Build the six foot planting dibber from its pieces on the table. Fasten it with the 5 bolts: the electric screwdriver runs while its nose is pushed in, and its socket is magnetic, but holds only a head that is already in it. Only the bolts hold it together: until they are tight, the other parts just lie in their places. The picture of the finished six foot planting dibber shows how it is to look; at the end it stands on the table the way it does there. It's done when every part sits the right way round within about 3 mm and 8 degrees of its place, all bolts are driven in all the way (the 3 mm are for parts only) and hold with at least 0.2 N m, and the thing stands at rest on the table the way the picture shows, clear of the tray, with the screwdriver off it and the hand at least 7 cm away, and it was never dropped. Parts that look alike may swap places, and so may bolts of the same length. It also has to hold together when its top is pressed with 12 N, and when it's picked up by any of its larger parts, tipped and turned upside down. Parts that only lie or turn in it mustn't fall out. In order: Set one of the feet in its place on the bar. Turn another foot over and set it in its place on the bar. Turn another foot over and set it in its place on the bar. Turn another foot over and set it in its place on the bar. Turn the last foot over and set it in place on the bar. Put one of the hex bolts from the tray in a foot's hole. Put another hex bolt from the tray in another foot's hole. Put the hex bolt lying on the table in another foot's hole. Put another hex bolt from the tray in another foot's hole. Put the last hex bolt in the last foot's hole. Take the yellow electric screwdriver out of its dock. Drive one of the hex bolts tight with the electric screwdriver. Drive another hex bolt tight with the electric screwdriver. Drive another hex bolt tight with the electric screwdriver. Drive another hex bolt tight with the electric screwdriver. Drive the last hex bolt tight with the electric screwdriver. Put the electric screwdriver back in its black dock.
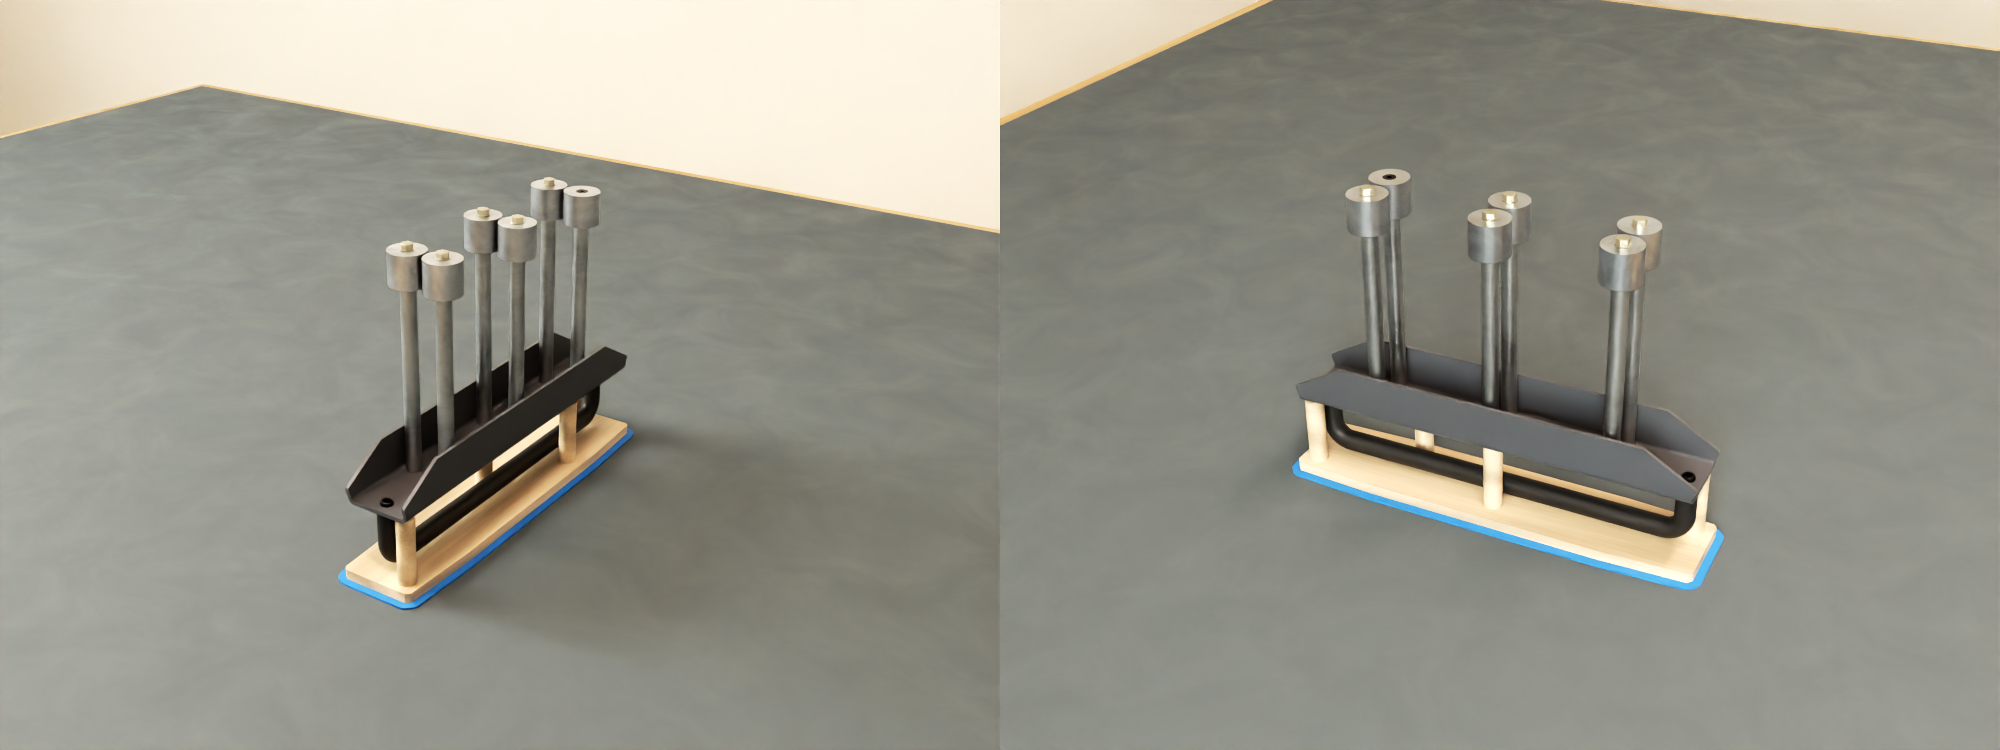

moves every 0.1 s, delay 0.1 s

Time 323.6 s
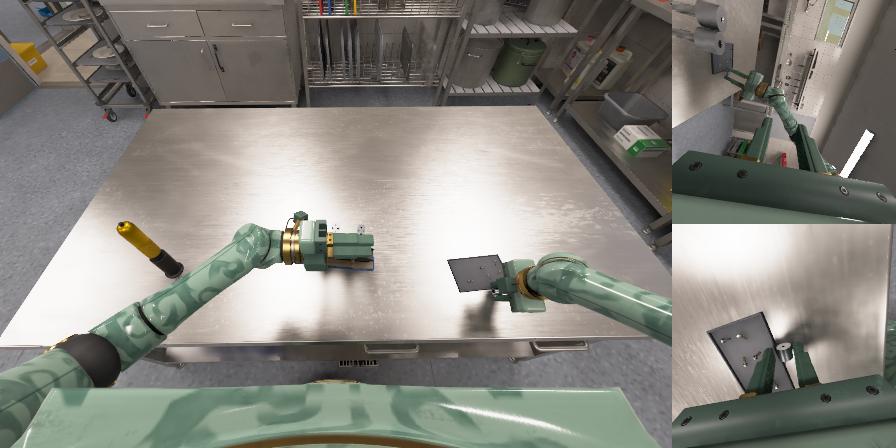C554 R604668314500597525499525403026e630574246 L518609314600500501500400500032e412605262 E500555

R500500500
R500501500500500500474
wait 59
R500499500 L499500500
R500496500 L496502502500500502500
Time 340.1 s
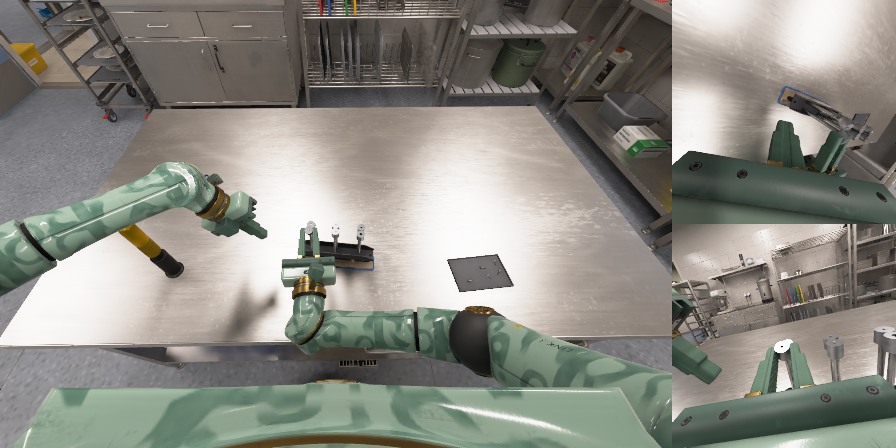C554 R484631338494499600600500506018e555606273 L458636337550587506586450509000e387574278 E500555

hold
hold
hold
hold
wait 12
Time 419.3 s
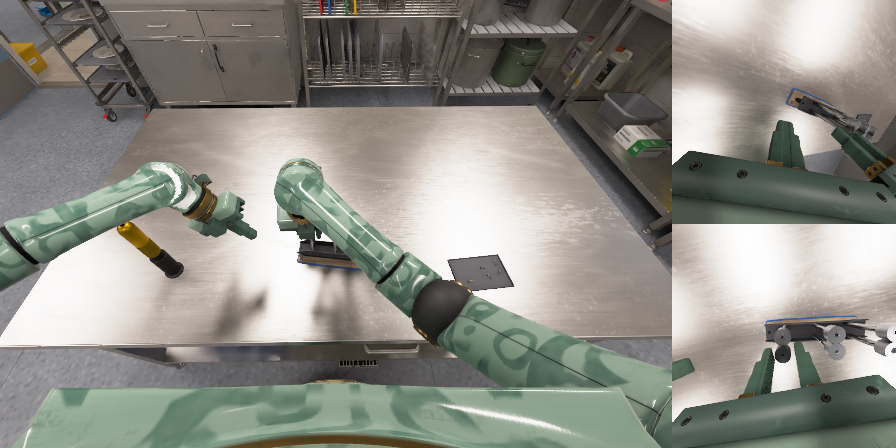C554 R485636336499598519600500505028e539598279 L452636336550587506586450509000e384573275 E500555

R503483502500499500500
R506476504500498500500
R513471509500498500500e504493510
R521470514500497500500e514491517
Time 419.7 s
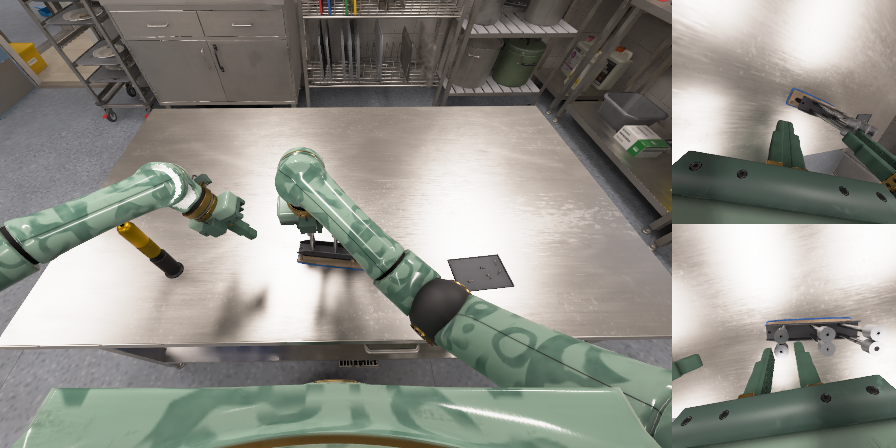C554 R487628338498598519600501507028e539596281 L452636336550587506586450509000e384572275 E500555

R531473521500496500500
R539479524500495500503
R545487523500495500500
R549494520500495500493
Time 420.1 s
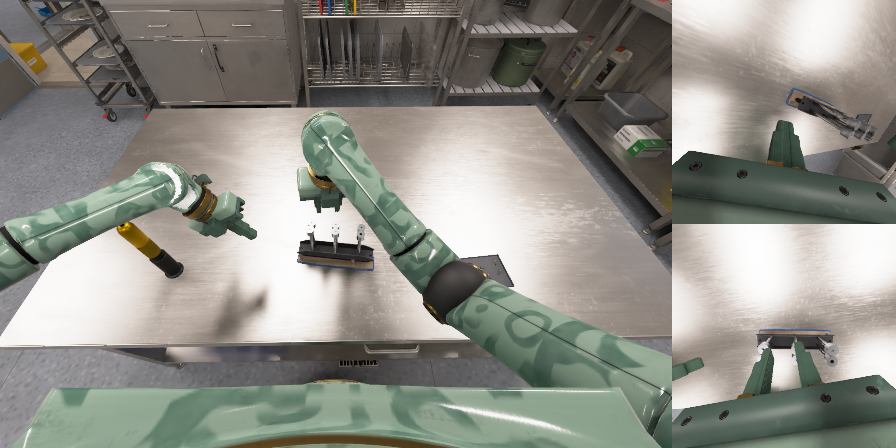C554 R503617347496598519599501514031e548594287 L452636336550587506586450509000e384572275 E500555

R552498518501495500500e537500506
R554499516501495500500
R555501513500495499500
R554504510500495499497
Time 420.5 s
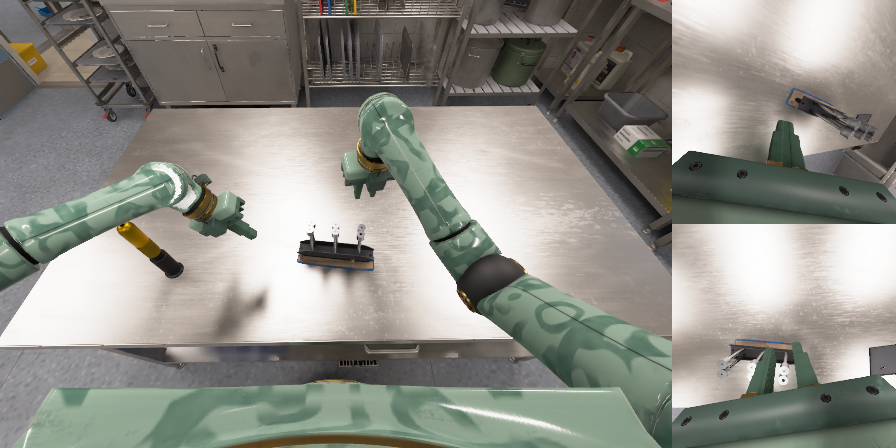C554 R522617354495598520598501520024e563594288 L452636336550587506586450509000e384573275 E500555

R552508507501495500507
R553511503501495500500
R552515498500495500500
R551517493500496500496
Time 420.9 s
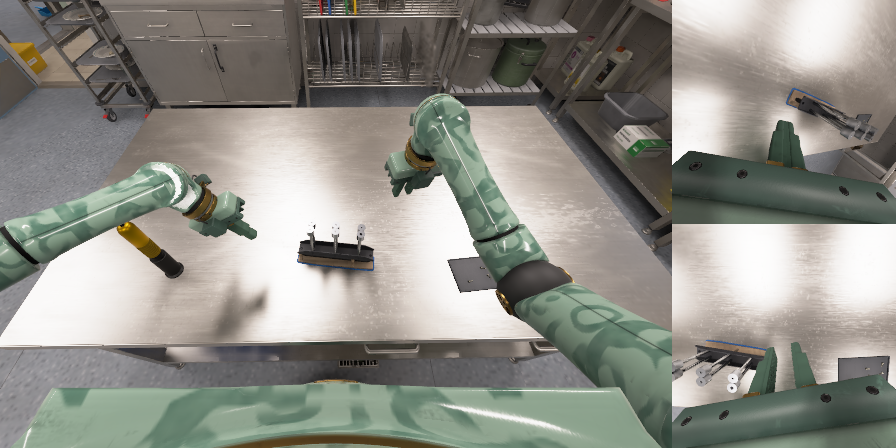C554 R547621356493598520596501529021e578595284 L452636336550587506586450509000e384573275 E500555

R549519488501495500500
R548520485501495500500
R546522483501495500500e527508471
R545524481500495500500
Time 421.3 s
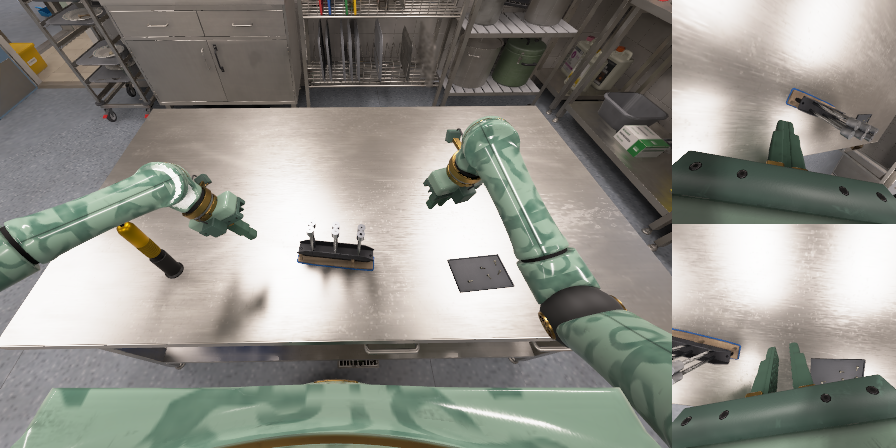C554 R565629351492598520594501535017e592598273 L452636336550587506586450509000e384573275 E500555

R543526479500495500500
R542527477501495500503
R540528475501495500500
R538528473501495500495
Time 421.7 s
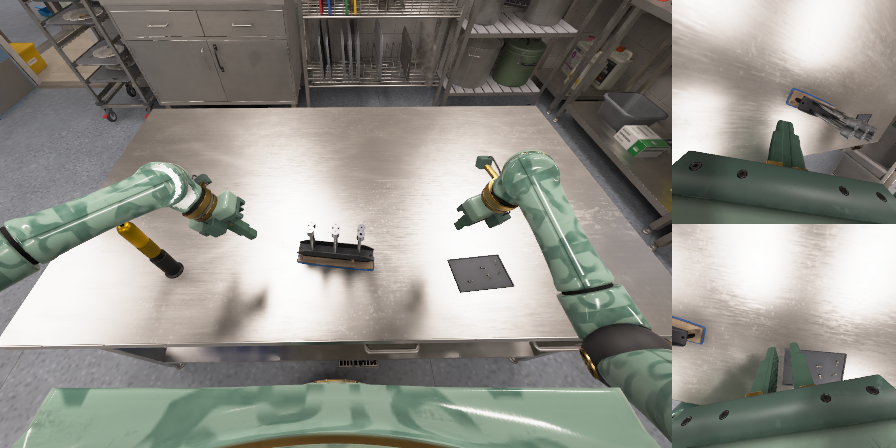C554 R584641341490597520591501542020e602600259 L452636336550587506586450509000e384573275 E500555

R535530473500495499500e513503467
R530532474500496499500
R525533479501496500500
R520531484501496500500
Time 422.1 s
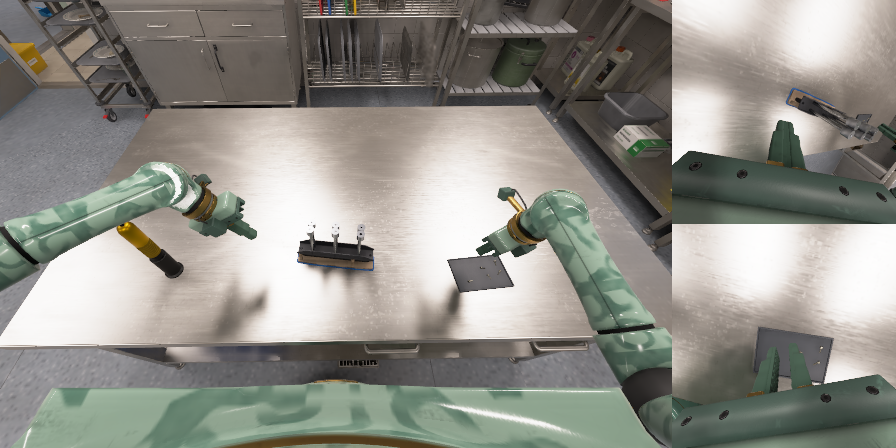C554 R596653332489597520588500548015e606601247 L452636336550587506586450509000e384572275 E500555

R513528489501497500500
R507523493500498500500
R503515496
R501508498500499499500
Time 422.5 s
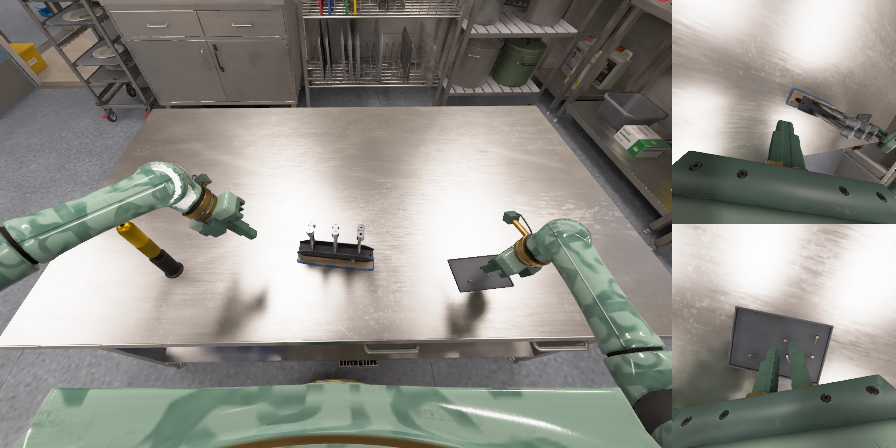C554 R601664328487597520586500551015e606602245 L452636336550587506586450509000e384572275 E500555

R500504499
hold
hold
hold
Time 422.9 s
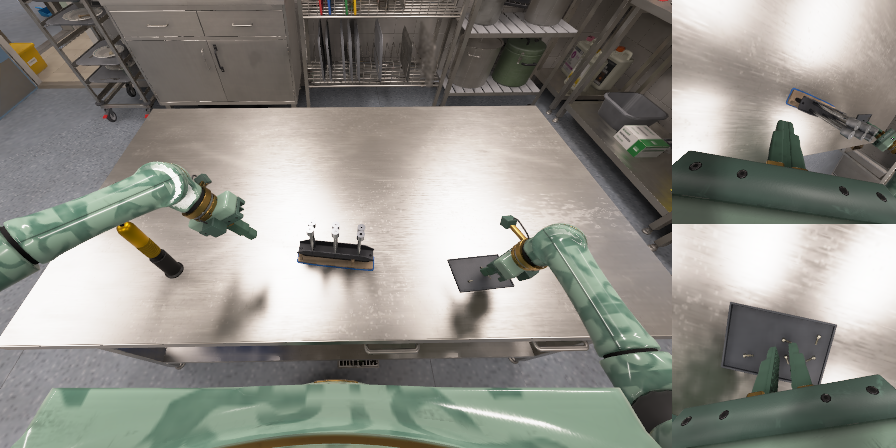C554 R601665328488597520585499552015e605602244 L452636336550587506586450509000e384572275 E500555

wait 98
R500501500500497500500
R500503499501494501500
R500504499501494501500
R501504499
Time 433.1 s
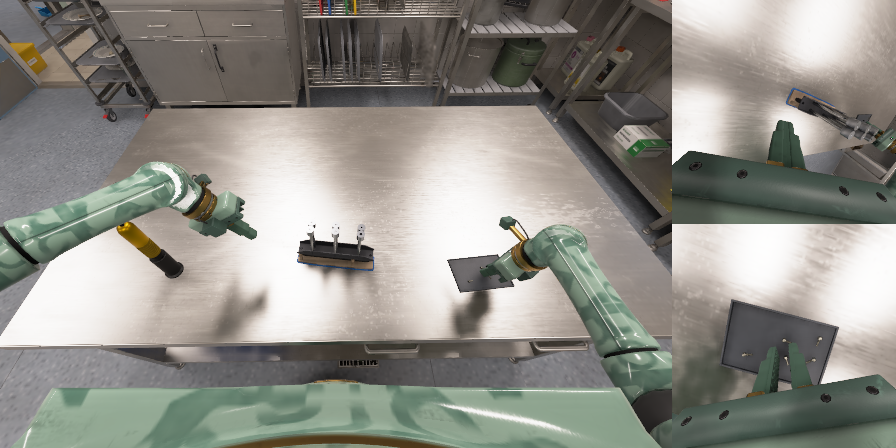C554 R601666327486597520582500557015e606602244 L452636336550587506586450509000e384572275 E500555

R501503500
R501502500
R500502499
R500502499
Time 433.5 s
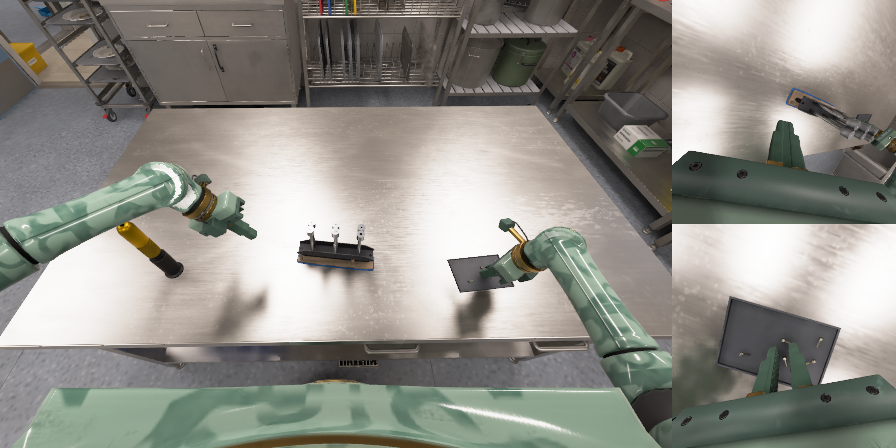C554 R601668327486597520582500558015e605602245 L452636336550587506586450509000e384572275 E500555

R500502499
R501502500
hold
R500500500
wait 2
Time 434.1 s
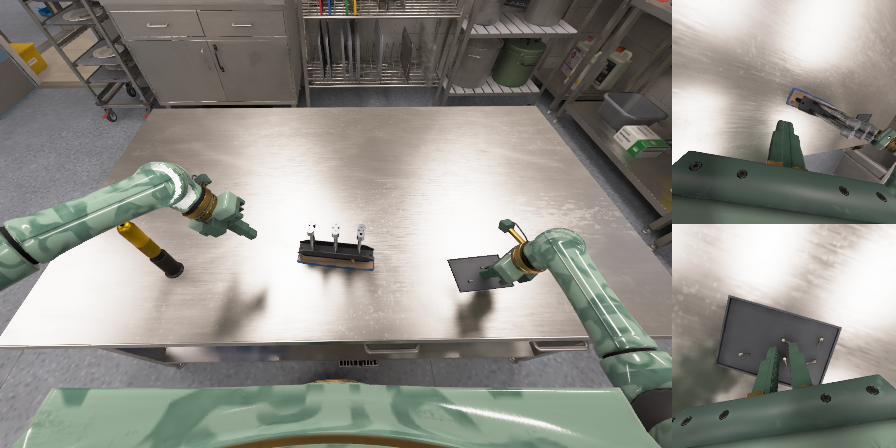C554 R602668327486597520582500558015e605602245 L452636336550587506586450509000e384572275 E500555

hold
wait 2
R500500500500500500485
hold
hold
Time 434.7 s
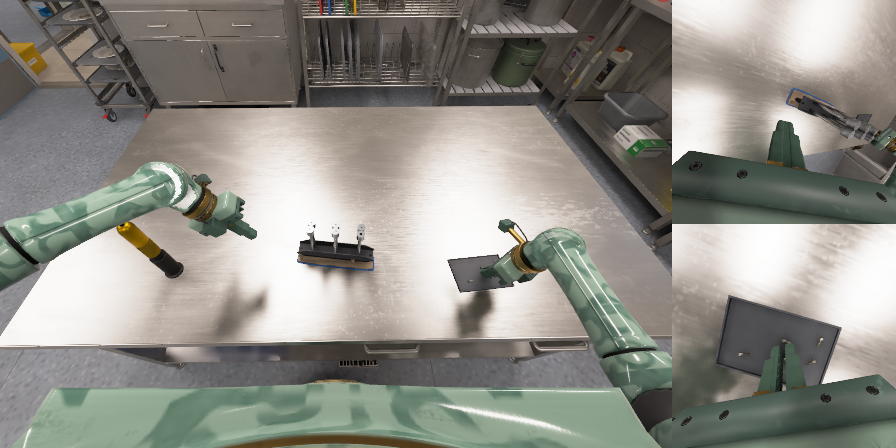C554 R602668327486597520582500558006e605602245 L452636336550587506586450509000e384572275 E500555

hold
hold
hold
hold
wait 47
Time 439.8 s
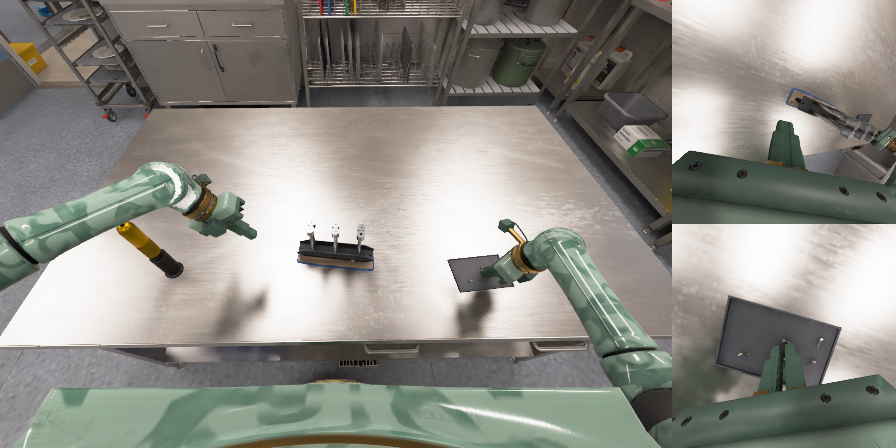C554 R602668327486597520582500558006e605602245 L452636336550587506586450509000e384572275 E500555

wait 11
R500499500
R500498500
R500495499
R500493499
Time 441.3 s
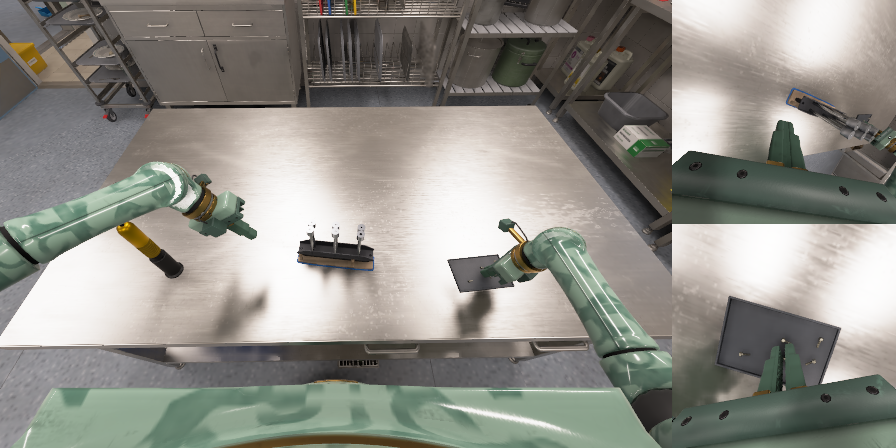C554 R601667327486597520582500558006e606602245 L452636336550587506586450509000e384572275 E500555

R500493499
R500494499
R500494500
R500495500
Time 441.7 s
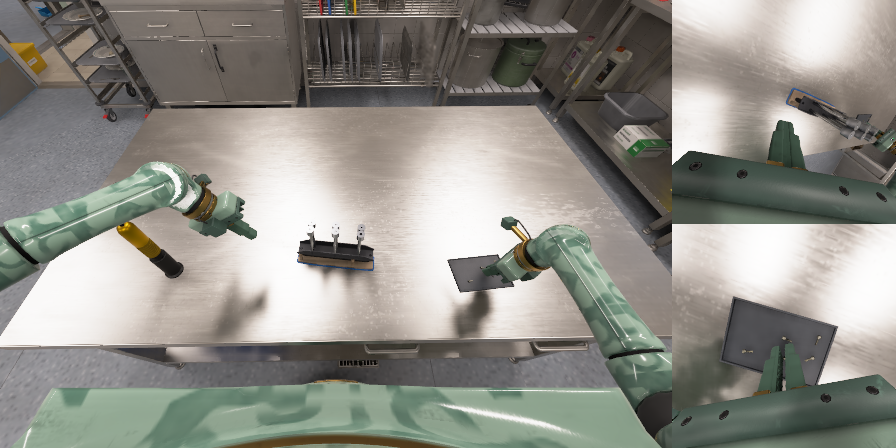C554 R602664327486597520582500558006e607601244 L452636336550587506586450509000e384572275 E500555

hold
hold
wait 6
Re503497501
R499499500e515488502
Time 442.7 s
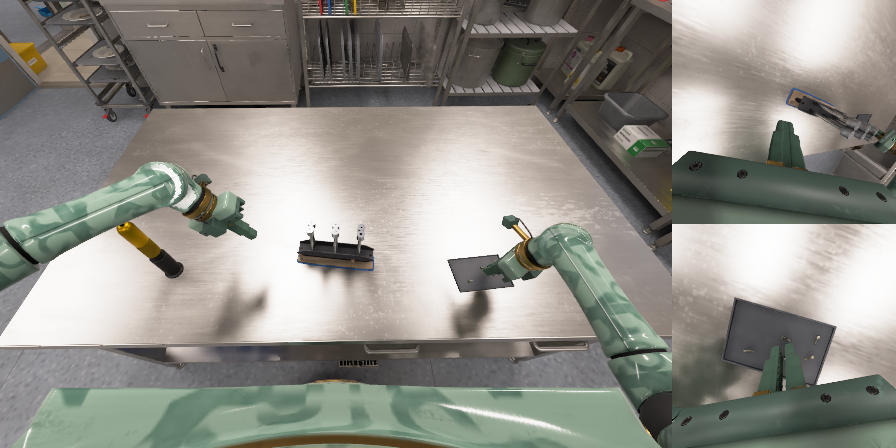C554 R601664327486597520582500558006e607601244 L452636336550587506586450509000e384572275 E500555

Re525479505
R500499500500500500500e528474507
Re526472509
Re523473511
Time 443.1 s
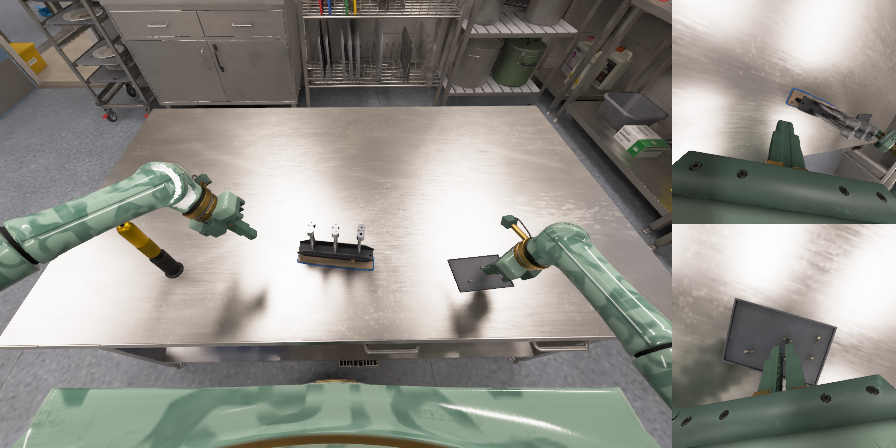C554 R601664327487597520582499558006e617591247 L452636336550587506586450509000e384572275 E500555

Re520473512
R500500499e516475512
Re513476513
Re511478513
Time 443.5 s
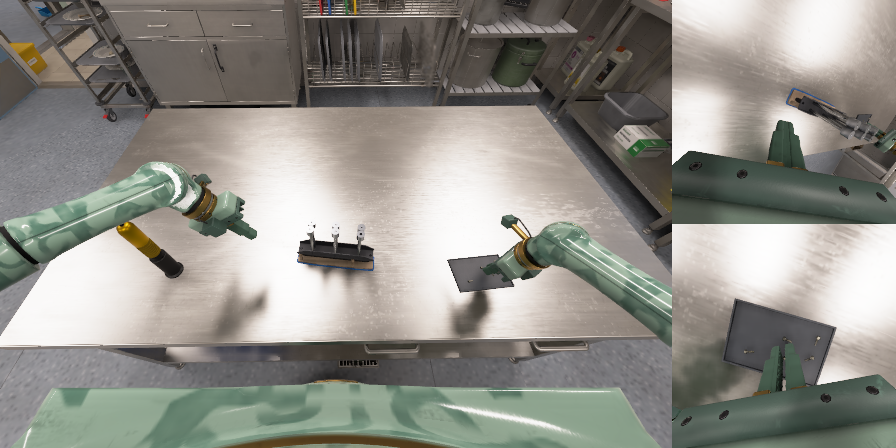C554 R601664327487597520582499558006e624581252 L452636336550587506586450509000e384573275 E500555

Re509479513
Re507480513
Re506481513
Re505483513
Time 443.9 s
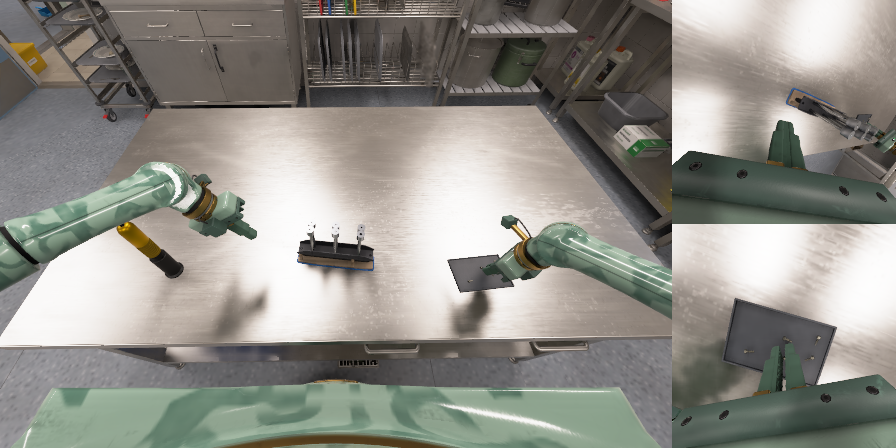C554 R601664327486597520582499558006e627572257 L452636336550587506586450509000e384573275 E500555

Re503484513
Re502484512
R501499499
hold
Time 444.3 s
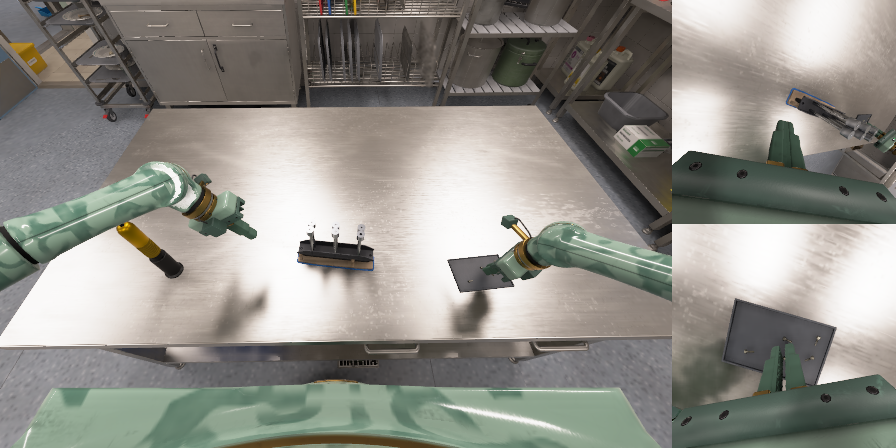C554 R601664327486597520582499558006e629567262 L452636336550587506586450509000e384573275 E500555

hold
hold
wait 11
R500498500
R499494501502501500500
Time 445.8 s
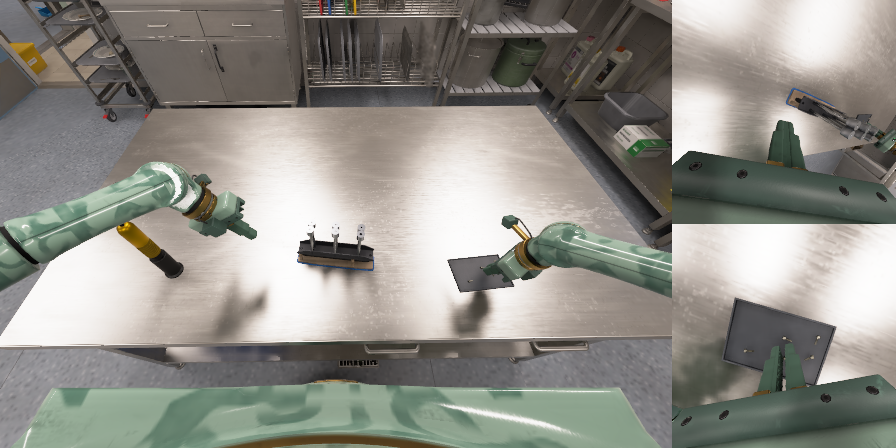C554 R601664327486597520582500558006e629567261 L452636336550587506586450509000e384572275 E500555

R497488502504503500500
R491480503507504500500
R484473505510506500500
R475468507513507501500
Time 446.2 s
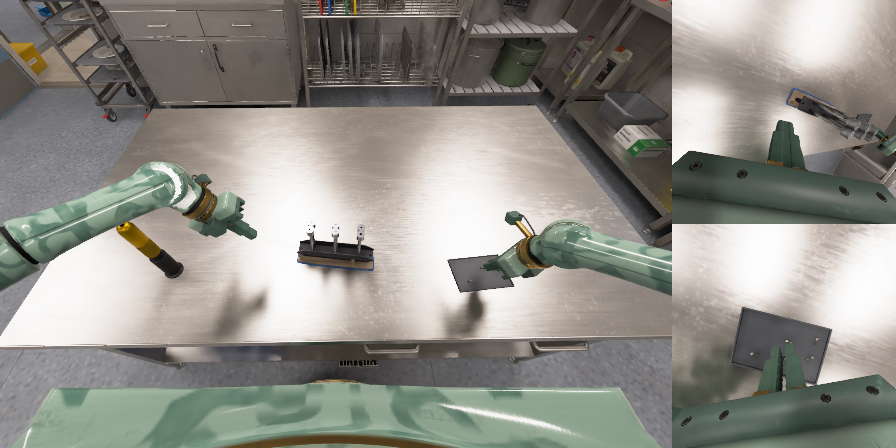C554 R597655329488594532586493551007e631563258 L452636336550587506586450509000e384572275 E500555

R467466506514507501500
R459466505515507501500
R454469505516508502500
R451472507516508502500
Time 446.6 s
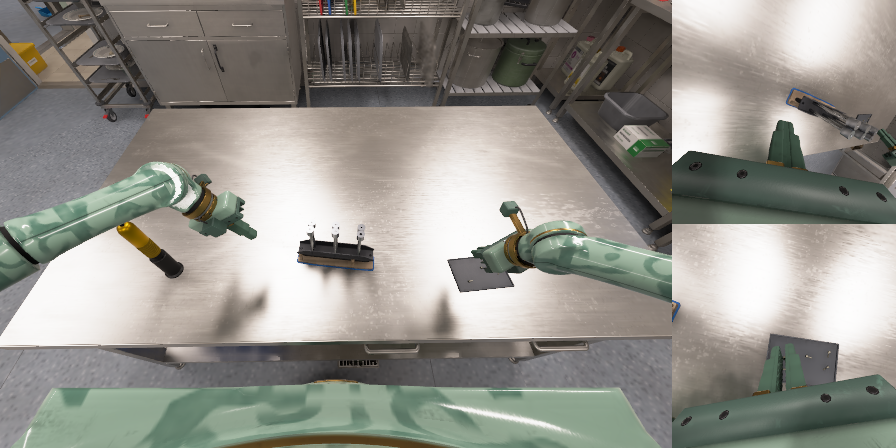C554 R582643331491586550590486541006e632563256 L452636336550587506586450509000e384572275 E500555

R450474508516508502500e488522510
R451475507516507503500
R450475506517507503500
R450476506516507503500
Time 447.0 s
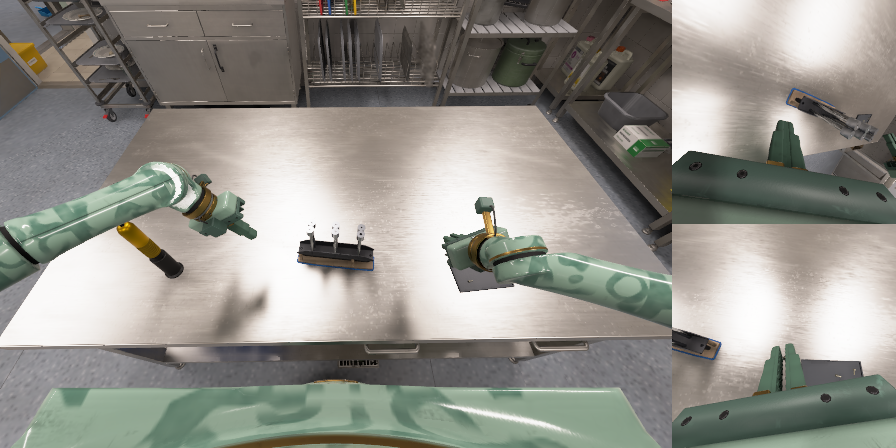C554 R562632334494572569594481528006e626574260 L452636336550587506586450509000e384572275 E500555

R447476506516507503500
R446477507516507503500e458542516
R445478507516506503500
R445479506516506504500
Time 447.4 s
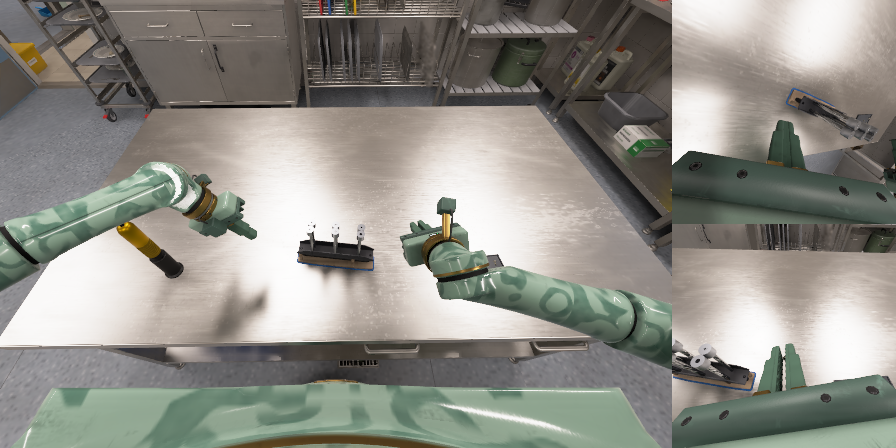C554 R537621337499552585597481512006e609591266 L452636336550587506586450509000e384572275 E500555

R446482504517505504500e446533509
R446487504517505504500
R445490505516505504500e444521508
R444492505516504504500
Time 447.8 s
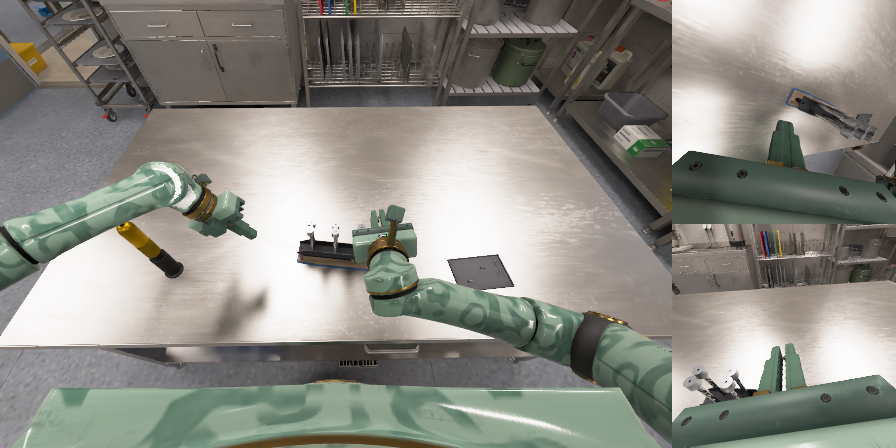C554 R517616339504533594599485502006e585603269 L452636336550587506586450509000e384572275 E500555

R445494505517503504500
R447499506517503504500e446506506
R453504505516503505500
R461510503515502504500
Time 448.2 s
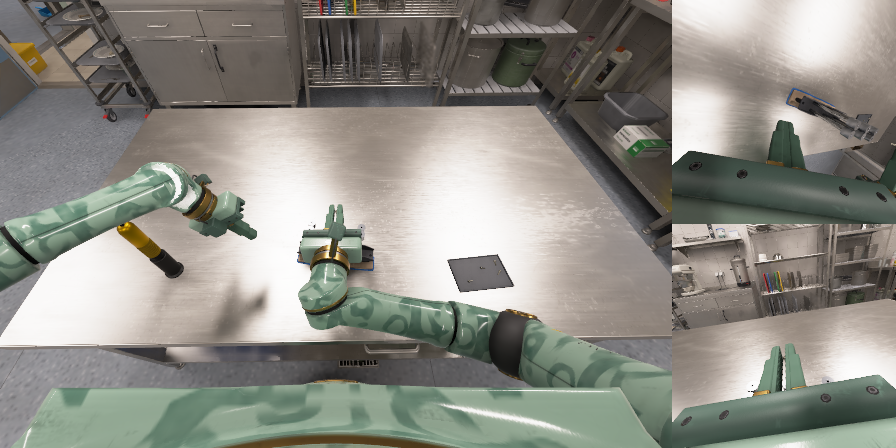C554 R496615342508510599599492493006e562607271 L452636336550587506586450509000e384573275 E500555

R470516501513501503500
R480518502510501503500
R489518502507500502500
R497514502504500501500
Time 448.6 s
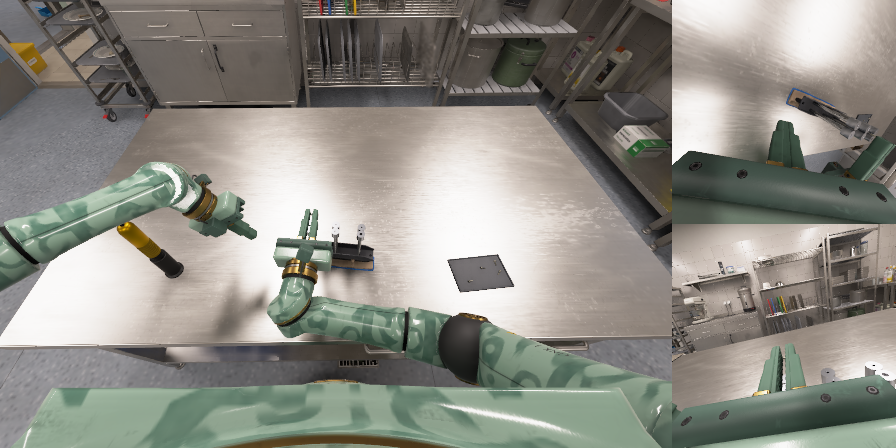C554 R486621343510494599599498490006e548606269 L452636336550587506586450509000e384572275 E500555

R500508501
hold
hold
hold
hold
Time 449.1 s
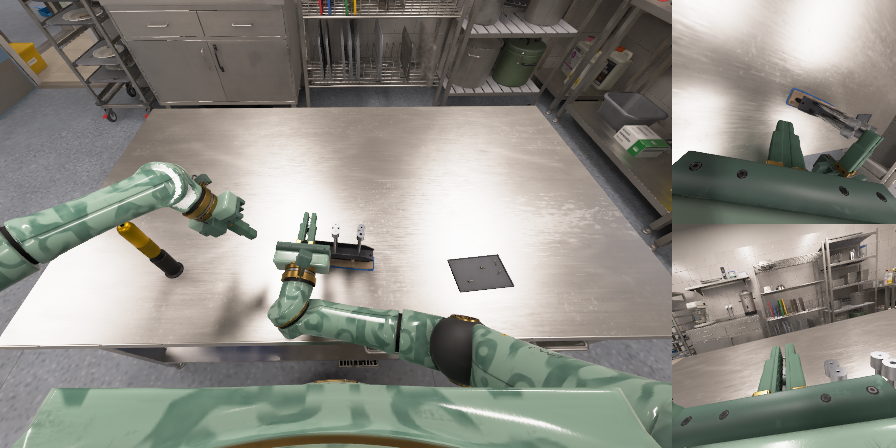C554 R486623343510493599599498490006e547606269 L452636336550587506586450509000e384573275 E500555

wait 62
R501498499
R501495499498500500500
R502492499495500500500e509499505
R506488498491500501500
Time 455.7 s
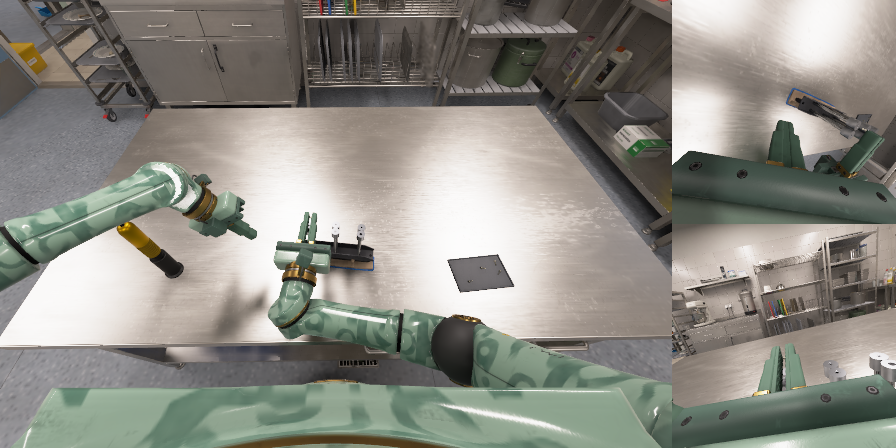C554 R486621343510496599599498490006e549606270 L452636336550587506586450509000e384573275 E500555

R511485495487500501500
R518485491484500501500
R523488487482500501500
R528495485481500501500
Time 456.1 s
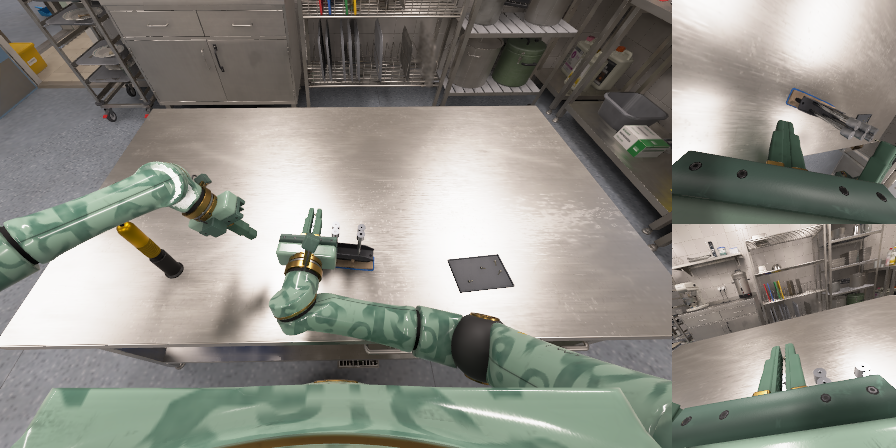C554 R492616340509515598600497491006e559608268 L452636336550587506586450509000e384572275 E500555

R530502484481501501500e522506486
R530509484481501501500
R530514483480501500500
R530517483480500500500
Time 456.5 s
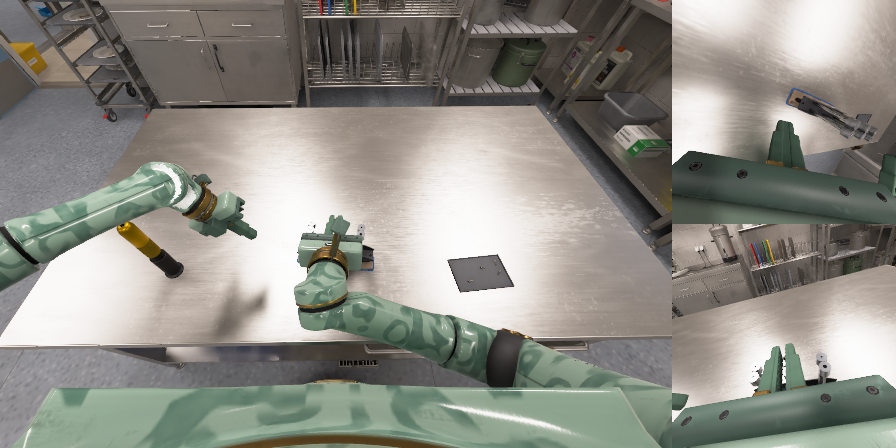C554 R504618333508542590600497492006e568611262 L452636336550587506586450509000e384573275 E500555

R529519483480500501500e516505483
R527521483480500501500
R526523483479500501500
R526524483479500501500
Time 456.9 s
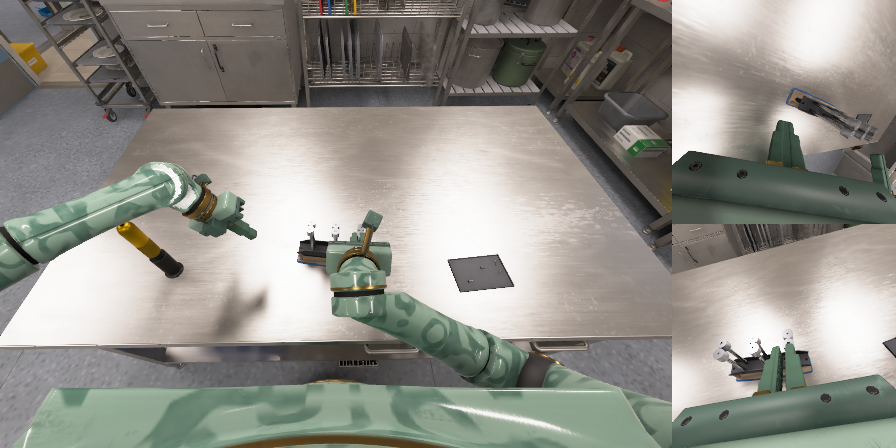C554 R515626326507566575600496495006e574613254 L452636336550587506586450509000e384572275 E500555

R526526483480500501500e511501486
R525527483480500501500
R524528483480500501500
R522528483480500501500e508500491
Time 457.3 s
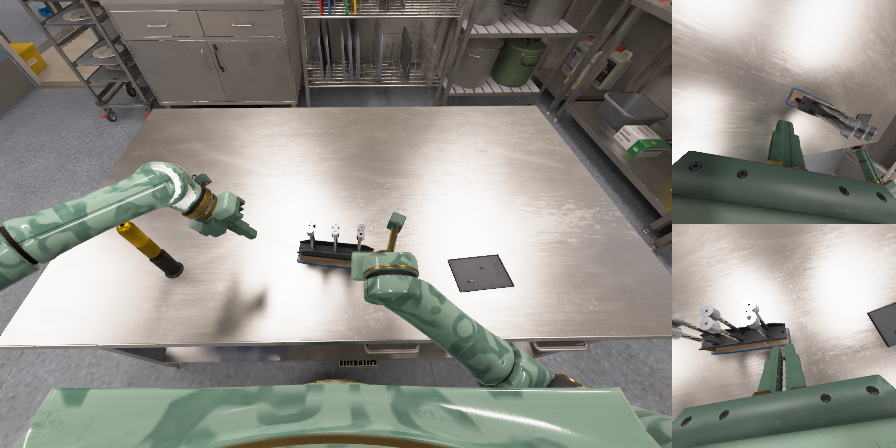C554 R526637319505585553600496496006e579613248 L452636336550587506586450509000e384572275 E500555

R520528483480499501500
R519529484480499502500
R517530486480499502500
R513531488480500501500
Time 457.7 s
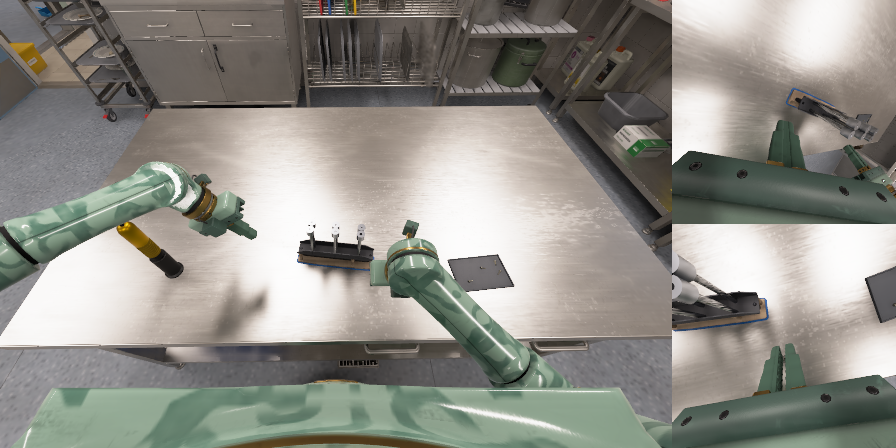C554 R534649313502596527600498498006e581613246 L452636336550587506586450509000e384572275 E500555

R509530491482499501500
R506526493486499501500
R504520495490500501500
R502513498494500501500
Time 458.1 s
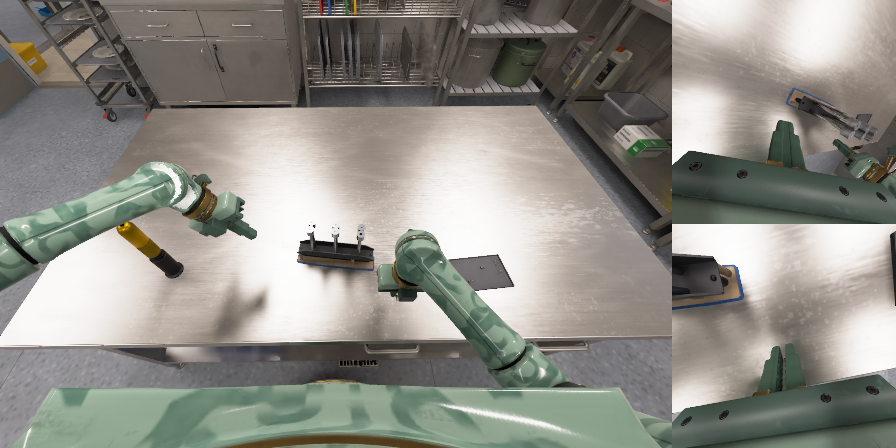C554 R537661309501600503600499500006e580613249 L452636336550587506586450509000e384572275 E500555

R501507500
hold
R500500499500500500500
hold
